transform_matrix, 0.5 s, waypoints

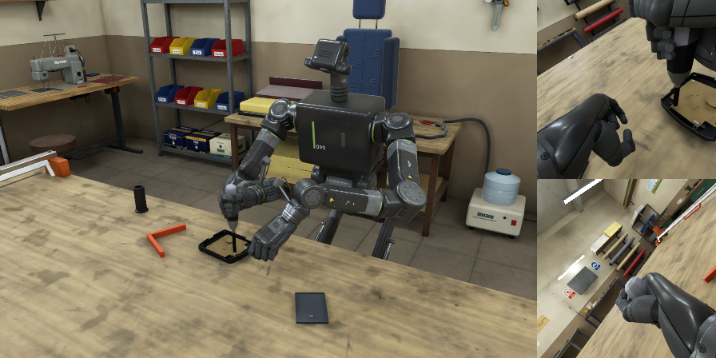R 665 -41 203, 85 53 6, 52 -85 12, 0, tips 35 64 103, 20 37 69, 5 35 69, -9 31 65, -21 29 64. L 636 44 57, -9 -25 -96, -94 34 0, 3, tips 17 -34 106, 18 -60 108, 7 -43 74, -10 -40 66, -21 -39 59. Base. Camera 1522 623 734, -78 -49 -39, -53 85 -2
right matrix: -0.118 0.519 0.847 0.665 0.073 -0.846 0.529 -0.041 0.990 0.124 0.062 0.203; gripper: 0.000; thumb: 0.035 0.064 0.103; index: 0.020 0.037 0.069; middle: 0.005 0.035 0.069; ring: -0.009 0.031 0.065; little: -0.021 0.029 0.064
left matrix: -0.327 -0.941 -0.086 0.636 -0.908 0.338 -0.248 0.044 0.263 -0.003 -0.965 0.057; gripper: 0.003; thumb: 0.017 -0.034 0.106; index: 0.018 -0.060 0.108; middle: 0.007 -0.043 0.074; ring: -0.010 -0.040 0.066; little: -0.021 -0.039 0.059
base: 0.000 0.000 0.000

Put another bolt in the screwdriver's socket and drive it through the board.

right matrix: -0.115 0.520 0.846 0.665 0.076 -0.845 0.529 -0.040 0.990 0.125 0.058 0.204; thumb: 0.034 0.066 0.101; index: 0.021 0.046 0.056; middle: 0.006 0.043 0.059; ring: -0.011 0.043 0.051; little: -0.022 0.041 0.047
left matrix: -0.325 -0.942 -0.088 0.636 -0.908 0.337 -0.250 0.043 0.265 -0.002 -0.964 0.058; thumb: 0.018 -0.034 0.107; index: 0.019 -0.060 0.108; middle: 0.007 -0.043 0.073; little: -0.022 -0.039 0.059
